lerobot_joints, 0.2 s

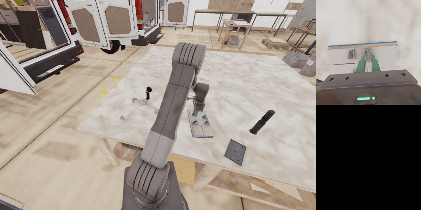R joints 34 53 77 0 50 65, 487 -370 73, 0 0 -100, 99 -15 0, 16. Torso joints 449. Base. Camera -86 -13 736, 73 -10 -68, -13 -99 0
{"j1.pos": 34.3, "j2.pos": 53.2, "j3.pos": 76.6, "j4.pos": 0.2, "j5.pos": 50.0, "j6.pos": 64.6, "grip.pos": 15, "t1.pos": 448.5, "forward.pos": 0.0, "left.pos": 0.0, "turn_left.pos": 0.0}

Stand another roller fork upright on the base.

{"j1.pos": 34.3, "j2.pos": 54.3, "j3.pos": 76.8, "j4.pos": 0.0, "j5.pos": 48.5, "j6.pos": 65.7, "grip.pos": 0, "t1.pos": 448.6, "forward.pos": 0.1, "left.pos": 0.2, "turn_left.pos": 0.0}
